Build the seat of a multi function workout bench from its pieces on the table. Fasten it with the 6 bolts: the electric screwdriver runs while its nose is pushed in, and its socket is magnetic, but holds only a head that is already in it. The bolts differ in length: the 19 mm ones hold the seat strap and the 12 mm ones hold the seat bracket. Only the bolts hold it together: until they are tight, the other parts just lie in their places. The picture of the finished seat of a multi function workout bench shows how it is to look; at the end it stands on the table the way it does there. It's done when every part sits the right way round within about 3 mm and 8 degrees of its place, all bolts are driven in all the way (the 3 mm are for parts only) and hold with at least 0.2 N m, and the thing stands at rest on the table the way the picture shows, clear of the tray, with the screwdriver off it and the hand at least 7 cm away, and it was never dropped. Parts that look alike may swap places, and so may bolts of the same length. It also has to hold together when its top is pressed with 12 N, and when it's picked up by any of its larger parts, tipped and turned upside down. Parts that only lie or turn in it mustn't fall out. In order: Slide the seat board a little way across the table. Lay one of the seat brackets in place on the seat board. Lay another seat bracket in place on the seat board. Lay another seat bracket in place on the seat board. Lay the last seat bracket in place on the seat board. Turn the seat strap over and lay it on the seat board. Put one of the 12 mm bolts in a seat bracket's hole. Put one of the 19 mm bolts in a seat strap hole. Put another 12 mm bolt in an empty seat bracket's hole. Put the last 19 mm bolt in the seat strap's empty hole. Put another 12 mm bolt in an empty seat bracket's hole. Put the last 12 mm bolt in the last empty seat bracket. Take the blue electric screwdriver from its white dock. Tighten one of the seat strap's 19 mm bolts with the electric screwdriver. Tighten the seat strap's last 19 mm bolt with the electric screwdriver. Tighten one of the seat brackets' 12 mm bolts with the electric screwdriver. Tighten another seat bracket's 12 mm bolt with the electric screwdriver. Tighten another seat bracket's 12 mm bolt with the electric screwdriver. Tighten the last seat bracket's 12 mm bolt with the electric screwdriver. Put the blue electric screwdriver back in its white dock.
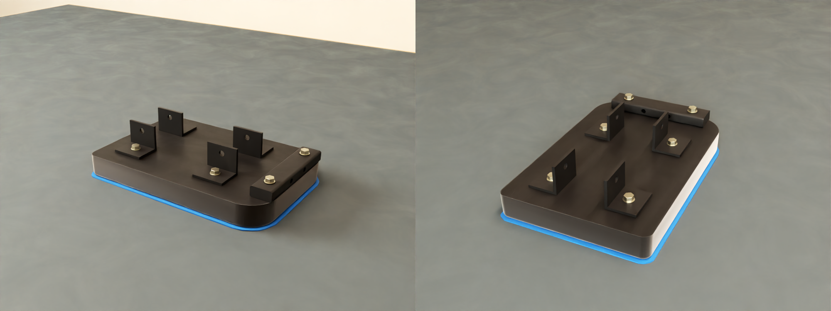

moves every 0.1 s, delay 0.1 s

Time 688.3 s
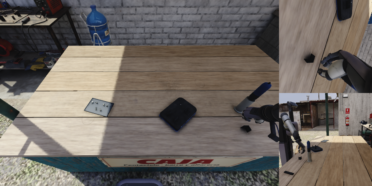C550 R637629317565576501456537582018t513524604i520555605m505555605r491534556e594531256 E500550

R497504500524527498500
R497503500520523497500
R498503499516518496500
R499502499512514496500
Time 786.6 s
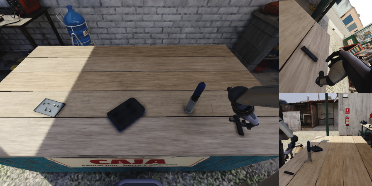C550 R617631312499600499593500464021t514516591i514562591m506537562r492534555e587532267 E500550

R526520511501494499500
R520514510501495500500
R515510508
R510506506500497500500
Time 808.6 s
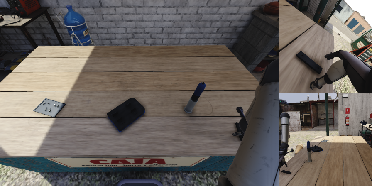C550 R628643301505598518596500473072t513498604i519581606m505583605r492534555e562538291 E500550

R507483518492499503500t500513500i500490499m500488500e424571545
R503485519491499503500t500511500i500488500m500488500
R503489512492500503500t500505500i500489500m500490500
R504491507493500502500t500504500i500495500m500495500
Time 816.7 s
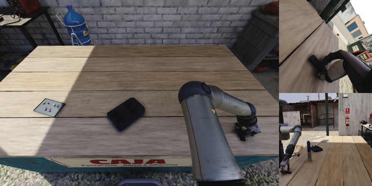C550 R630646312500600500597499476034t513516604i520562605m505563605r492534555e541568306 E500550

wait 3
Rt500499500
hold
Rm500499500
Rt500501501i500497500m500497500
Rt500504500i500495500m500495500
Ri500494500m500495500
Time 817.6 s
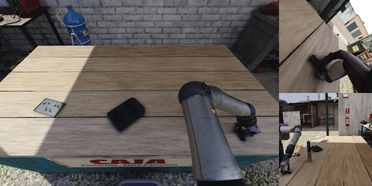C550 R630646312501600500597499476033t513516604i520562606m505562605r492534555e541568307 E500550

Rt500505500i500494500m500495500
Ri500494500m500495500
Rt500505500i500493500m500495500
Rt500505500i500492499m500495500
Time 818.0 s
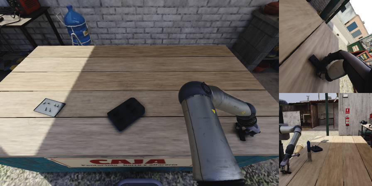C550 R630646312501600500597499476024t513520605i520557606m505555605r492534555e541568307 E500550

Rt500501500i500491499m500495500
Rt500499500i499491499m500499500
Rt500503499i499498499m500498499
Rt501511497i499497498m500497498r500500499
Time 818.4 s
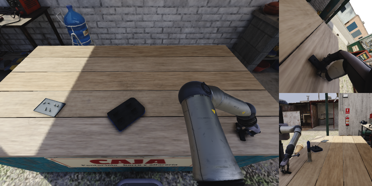C550 R631646312501600500597499476018t513521605i520551606m505552606r492534555e541568307 E500550

Rt501517496i499494498m500494498r500500497
Rt502517495i499493497m500494497
Rm499493497
Rt501515496r500500498
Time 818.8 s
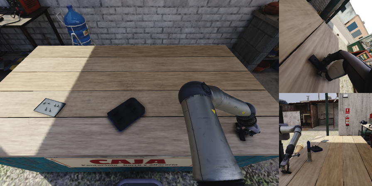C550 R630646312500600500597500476015t513524604i520551605m505552605r492534553e541568307 E500550

Rr500500498
Rm500493497r500500498
Rr500500498
R500500500r500500498
R499493500i498493498r500501498
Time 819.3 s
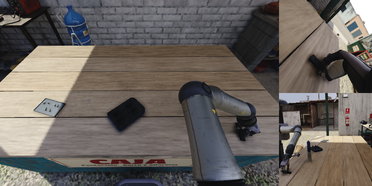C550 R630646312500600500597500476015t513524604i520551605m505552605r492534550e541568307 E500550

R499483500r500501498
R499475500e494489499
R499473499i499492498r500501499
R499481499
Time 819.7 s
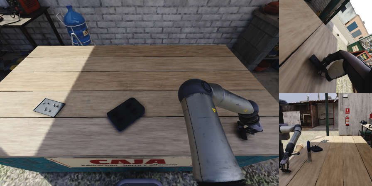C550 R630641312500600499597500476015t513524604i520552605m505552605r492535548e539565306 E500550

R500489499r500501499
hold
hold
hold
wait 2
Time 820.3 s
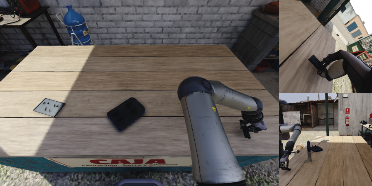C550 R630638312500600499597500476015t513524604i520551606m505552605r492536547e539563306 E500550

hold
hold
hold
hold
hold
hold
hold
hold
hold
hold
hold
hold
hold
hold
Ri499493498
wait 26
Rm500494498
hold
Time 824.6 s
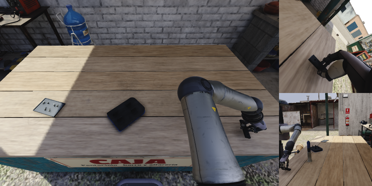C550 R630638312500600499597500476015t513524604i520552606m505552605r492536547e539563306 E500550

hold
Rm499493497
hold
hold
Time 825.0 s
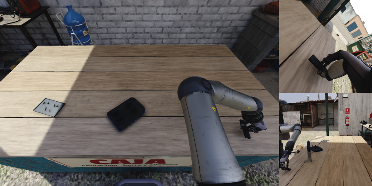C550 R630638312500600499597500476015t513524604i520552606m505552606r492536547e539563306 E500550

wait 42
Rt501514496
hold
hold
hold
hold
hold
hold
hold
hold
hold
hold
hold
hold
Re506488499
Re513476496
Re519468494
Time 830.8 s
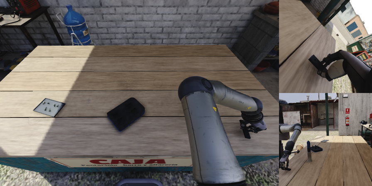C550 R630638312500600499597500476015t513524604i520552606m505552605r492536547e541560306 E500550

Re521468492
R499498500i499492497e520471491
Re519475491
Re518479491
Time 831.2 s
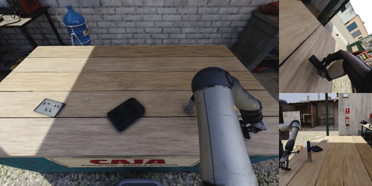C550 R630640311500600499597500476015t512524604i520551605m505552605r492536547e547553301 E500550

Ri499493498e518481491
Re517483491
Re517484490
Re517486490
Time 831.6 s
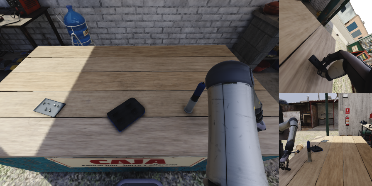C550 R630640311500600499597500476015t512524604i521552606m505552605r492536547e552547298 E500550

Re518486489
Re518487489
Re519487488
Re521488487
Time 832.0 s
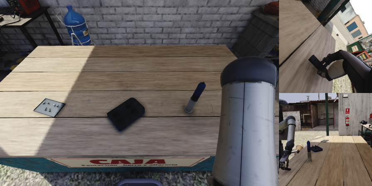C550 R630638312500600499597500476015t512524604i521552606m505552605r492536547e558541297 E500550

Re523488485
Re525488483
Re529488480
Re533489476
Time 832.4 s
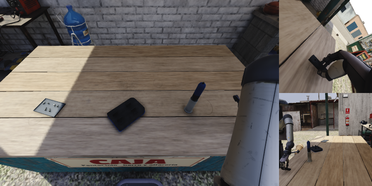C550 R630640311500600499597500476015t512524604i521552606m505552605r492536547e566538290 E500550

R493497498500499500500e524488478
R482493496501496500500
R467490493500493500500e479481497
R453487491500490499500e459478503
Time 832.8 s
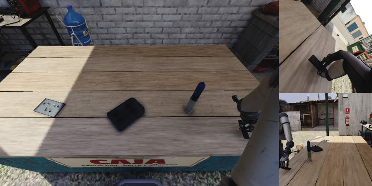C550 R627639310500600500598500478015t512524604i521552606m505552605r492536547e571535285 E500550

R443487491500488499500
R437487494500487500500
R435488498500487500500e438484501
R434489503500487500500
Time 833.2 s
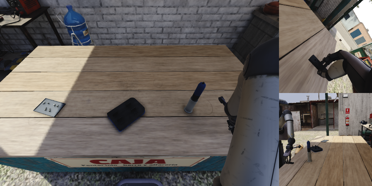C550 R607633310501600500600499493015t512524604i521552606m505552605r492536547e550526288 E500550

R435491506500487500500e445489493
R434493509500487500500e451490489
R435495511500487500500
R435497513500487500500e463493486
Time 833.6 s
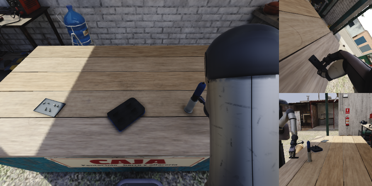C550 R588632310502600501600498506015t512524604i521552606m505552605r492536547e535524285 E500550

R439498514500487500500e471494487
R443498515500488500500t502514496e481494488
R446498515500489500500e493493490
R447498517501490500500e497494492
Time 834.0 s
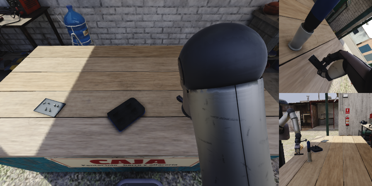C550 R566632315502600501598498522015t513524604i521552606m505552605r492536547e524522279 E500550

R445499517501489500500i498492497e501496495
R443500518501488500500e500499499
R441500519500487500500e504501503
R441498522500487500500e505503506
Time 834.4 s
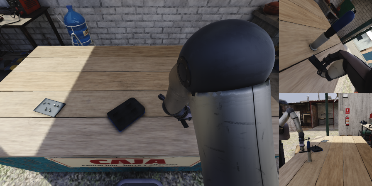C550 R548631321503600502594497534015t513524604i520551605m505552605r492536547e524521279 E500550

R441498524500487501500
R440498526501488501500e494509508
R440500526501488501500e496514513
R440502527501488500500t501514496e497518516
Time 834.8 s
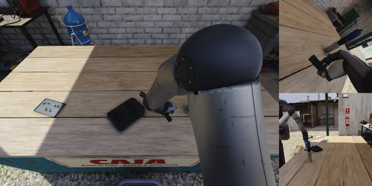C550 R528631330502600503588497547015t513524604i520551605m505552605r492536547e523524281 E500550

R444503530501488500500e502522521
R447503535501489500500
R452502538501490500500e494527520
R456503537501491500500e496529520
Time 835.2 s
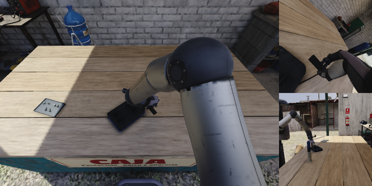C550 R510632340502600503581496558015t513524604i520551605m505552605r492536547e522532288 E500550

R463504532500492500500
R471507525500494501500e497526515
R481509517501496501500
R489512509501497501500e500517509
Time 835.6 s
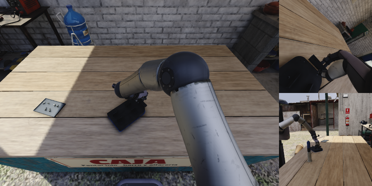C550 R500634350502600503577497564015t513524604i520551605m505552605r492536547e521540293 E500550

R496511503
R499510501e506511508
R500508500
R500506499
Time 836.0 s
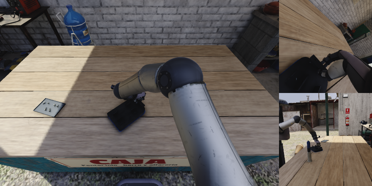C550 R499637353501600504576497565015t513524604i520551605m505552605r492536547e522543297 E500550

R500504499i499493498
R500502499
hold
hold
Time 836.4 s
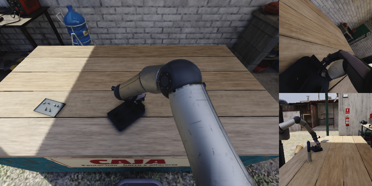C550 R499639351501600504576497565015t513524604i520552606m505552605r492536547e522545296 E500550

R500499499
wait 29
Rt500514496
hold
hold
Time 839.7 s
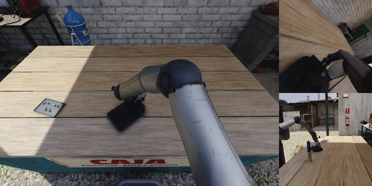C550 R499639351501600504576497565015t512524604i520552606m505552605r492536547e522545296 E500550

Rt501514496
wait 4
Rt502514496
hold
hold
hold
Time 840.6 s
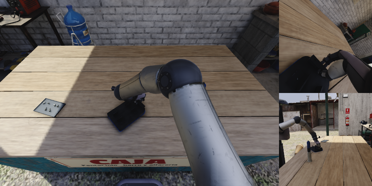C550 R499639351501600504576497565015t512524604i520552606m505552605r492536547e522545296 E500550

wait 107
R500500499
R499501500499500499500
R499503500
R499504500499501499500
R499504500499501500500
